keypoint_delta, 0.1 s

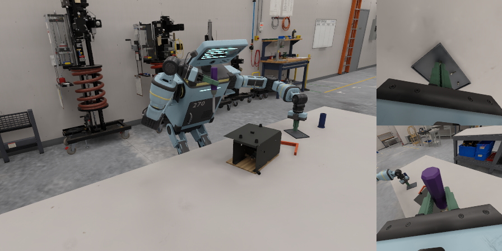R 115 181 1023, 93 38 -4, -4 0 -100, 27. L 714 602 1481, -3 100 -3, 74 0 -67, 2. Base. Camera 624, -1 35 94, 100 4 0

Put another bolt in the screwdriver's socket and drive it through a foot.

R530500524498500473500500527 L487485488512500505511500517 B500500500
